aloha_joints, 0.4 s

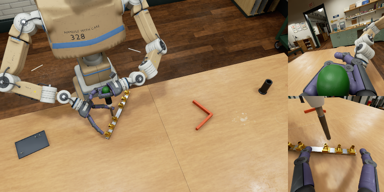R joints 52 39 -74 103 -16 -21 153, 499 -66 56, 57 67 -48, 77 -64 1, 126, tips 0 -75 146, 0 74 147. L joints 55 10 -46 76 -42 15 122, 476 -110 237, 11 -99 0, -97 -11 -20, 0, tips 0 4 140, 0 19 66. Torso joints 420. Base. Camera 1150 -151 1131, -54 24 -81, 40 92 1
[0.954, 0.170, -0.800, 1.335, -0.730, 0.257, 2.126, 0.00, 0.000, 0.004, 0.140, 0.000, 0.019, 0.066, 0.907, 0.689, -1.289, 1.796, -0.287, -0.364, 2.666, 1.00, 0.000, -0.075, 0.146, 0.000, 0.074, 0.147, 0.420, 0.000, 0.000, 0.000]

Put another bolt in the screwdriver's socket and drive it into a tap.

[1.022, 0.089, -0.787, 1.008, -0.731, 0.406, 2.155, 0.00, 0.000, -0.003, 0.138, -0.003, -0.010, 0.020, 0.875, 0.676, -1.289, 1.797, -0.242, -0.393, 2.656, 1.00, 0.000, -0.075, 0.146, 0.000, 0.074, 0.147, 0.420, 0.000, 0.000, 0.000]
